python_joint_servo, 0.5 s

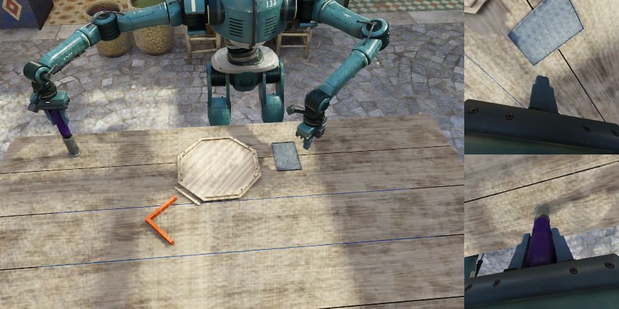R joints 77 81 -82 46 -88 85 -35, 348 -723 174, 0 -1 -100, -1 -100 1, 34. L joints 97 32 -118 91 -84 65 -85, 491 162 112, 0 0 -100, -64 77 0, 0. Torso joints 406. Base. Camera 1358 -194 1064, -66 6 -75, 9 100 0
right.servo_j([1.342, 1.413, -1.432, 0.796, -1.540, 1.481, -0.610])
right.gripper.move(0.034)
left.servo_j([1.684, 0.560, -2.061, 1.581, -1.468, 1.141, -1.477])
left.gripper.move(0.000)
torso.move(0.406)
base.move(0.000, 0.000, 0.000)

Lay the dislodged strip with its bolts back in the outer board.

right.servo_j([1.341, 1.411, -1.431, 0.791, -1.534, 1.484, -0.616])
right.gripper.move(0.051)
